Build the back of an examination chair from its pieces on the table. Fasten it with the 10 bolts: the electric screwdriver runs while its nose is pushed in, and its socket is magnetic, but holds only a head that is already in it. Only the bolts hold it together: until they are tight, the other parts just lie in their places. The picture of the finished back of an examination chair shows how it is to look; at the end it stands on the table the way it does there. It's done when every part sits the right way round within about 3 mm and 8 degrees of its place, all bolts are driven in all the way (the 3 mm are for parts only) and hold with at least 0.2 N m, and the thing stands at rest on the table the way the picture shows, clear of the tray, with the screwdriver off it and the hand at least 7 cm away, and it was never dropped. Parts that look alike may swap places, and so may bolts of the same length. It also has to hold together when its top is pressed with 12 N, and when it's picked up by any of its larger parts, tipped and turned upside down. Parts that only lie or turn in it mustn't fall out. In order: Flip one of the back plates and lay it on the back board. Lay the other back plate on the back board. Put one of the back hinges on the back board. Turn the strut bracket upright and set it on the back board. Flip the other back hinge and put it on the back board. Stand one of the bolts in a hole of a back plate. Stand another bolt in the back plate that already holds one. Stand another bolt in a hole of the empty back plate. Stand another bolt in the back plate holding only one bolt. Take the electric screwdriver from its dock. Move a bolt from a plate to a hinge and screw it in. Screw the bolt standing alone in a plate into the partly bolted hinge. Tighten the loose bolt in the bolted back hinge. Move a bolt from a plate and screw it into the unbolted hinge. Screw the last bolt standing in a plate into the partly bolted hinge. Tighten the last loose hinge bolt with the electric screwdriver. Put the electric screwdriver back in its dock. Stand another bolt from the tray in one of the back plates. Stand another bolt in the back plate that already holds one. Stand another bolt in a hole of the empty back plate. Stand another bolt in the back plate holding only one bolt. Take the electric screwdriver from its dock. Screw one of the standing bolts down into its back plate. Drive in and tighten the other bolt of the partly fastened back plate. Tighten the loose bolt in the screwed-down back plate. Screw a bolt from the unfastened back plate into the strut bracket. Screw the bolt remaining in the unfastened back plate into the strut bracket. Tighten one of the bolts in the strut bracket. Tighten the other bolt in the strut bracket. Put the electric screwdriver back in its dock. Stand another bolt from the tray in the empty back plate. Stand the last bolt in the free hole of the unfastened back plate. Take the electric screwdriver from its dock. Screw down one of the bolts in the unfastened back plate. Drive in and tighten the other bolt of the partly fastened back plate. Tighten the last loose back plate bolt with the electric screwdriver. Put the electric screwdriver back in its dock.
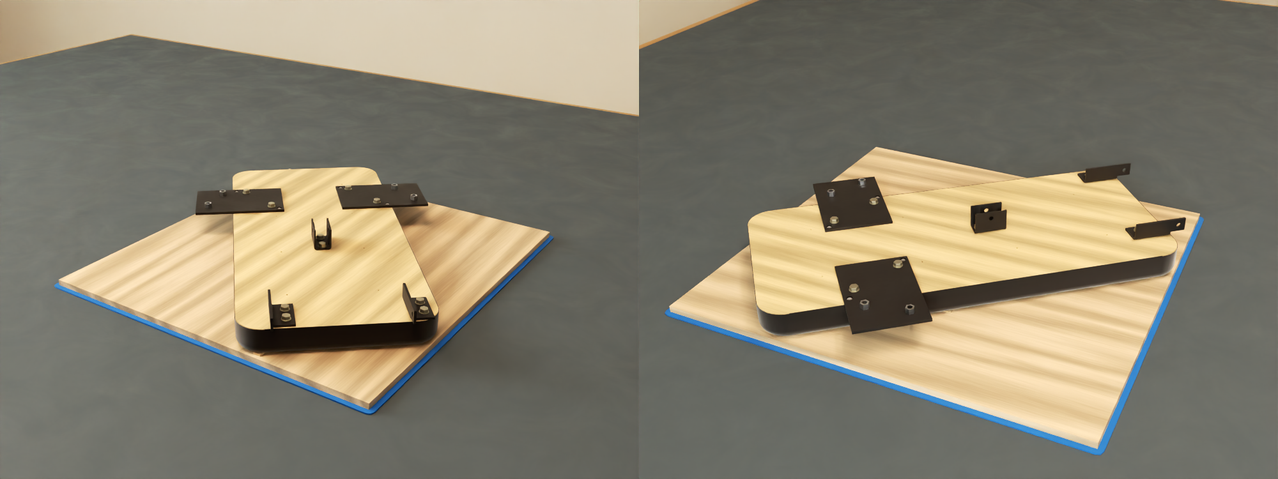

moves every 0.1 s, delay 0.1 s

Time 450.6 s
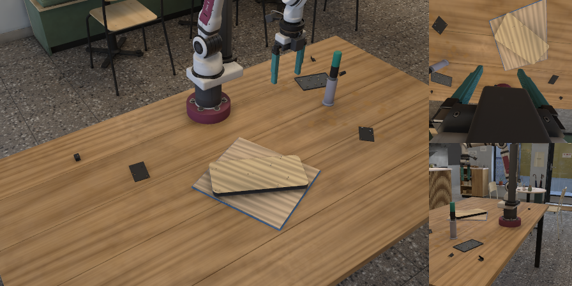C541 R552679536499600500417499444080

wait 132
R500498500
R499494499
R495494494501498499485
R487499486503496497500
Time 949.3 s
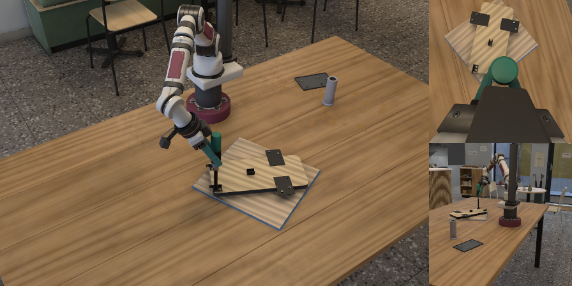C541 R501720489548587510523499403030

R501503499
R501504499500501499500
hold
R501503500
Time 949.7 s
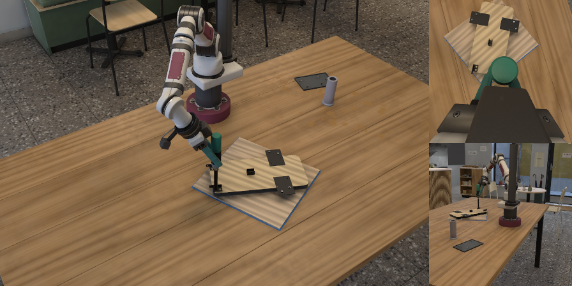C541 R501721489548587511522500403030

R501503500
hold
R500503500
hold
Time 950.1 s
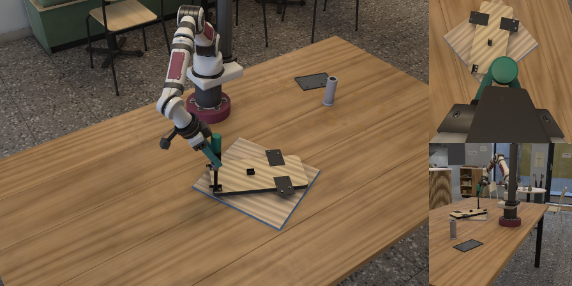C541 R501721489548587510522500402030

hold
R501503500
hold
hold
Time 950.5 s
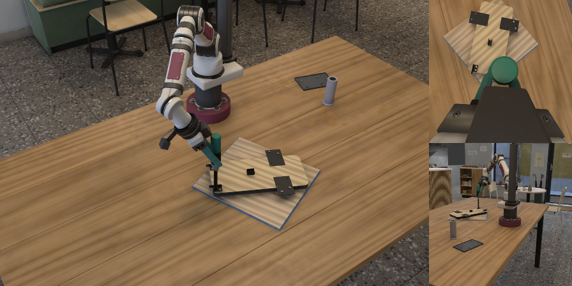C541 R501721489548587510522499402030

R501503500
R500504500
hold
hold
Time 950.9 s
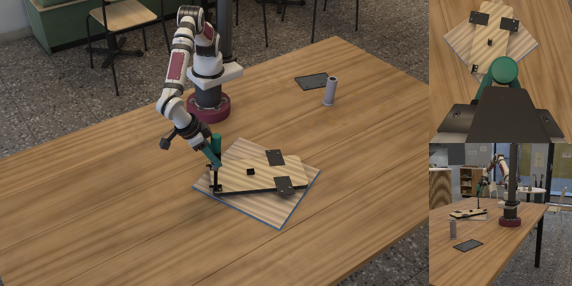C541 R501721489548587510522499402030

hold
hold
hold
R501503500
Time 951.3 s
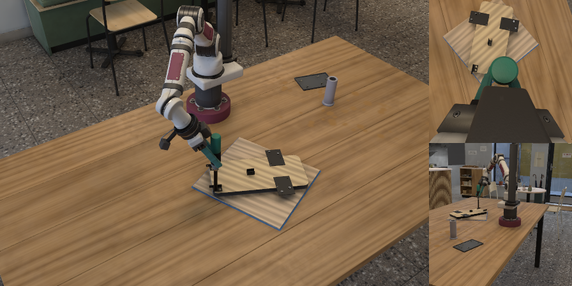C541 R501721489548587510522499402030

hold
hold
hold
hold
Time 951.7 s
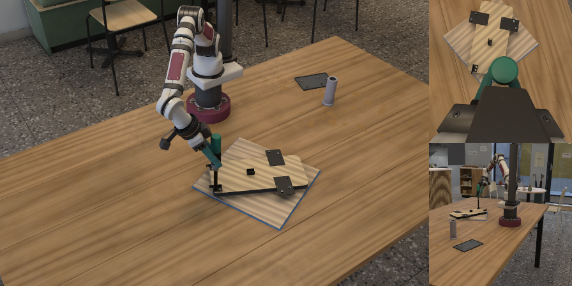C541 R501721489548587510522499402030

hold
hold
hold
hold
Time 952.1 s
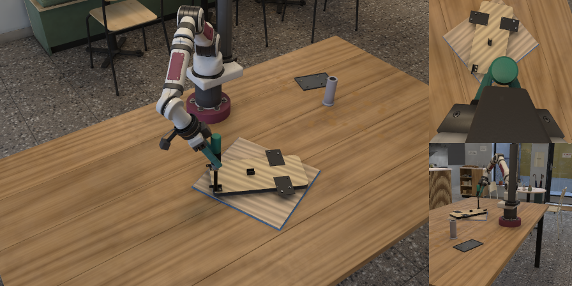C541 R501721489548587510522499402030

hold
hold
hold
hold
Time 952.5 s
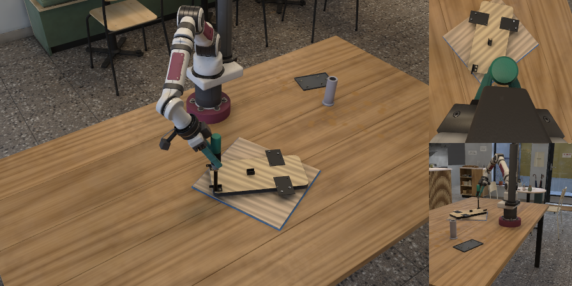C541 R501721489548587510522499402030

hold
hold
hold
hold
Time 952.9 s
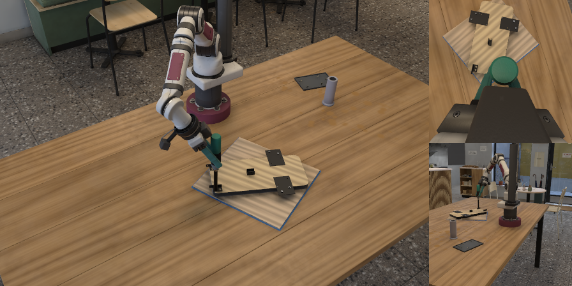C541 R501722489548587510522499402030

hold
hold
hold
hold
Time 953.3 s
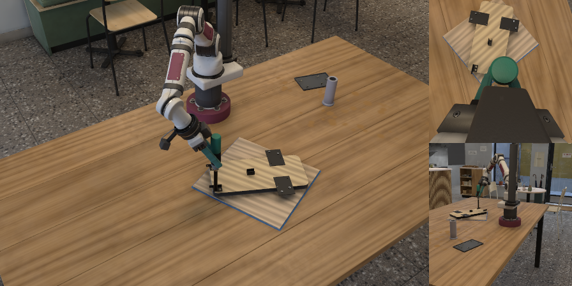C541 R501722489548587510522499402030

hold
R501501500
R501499500
R502495500
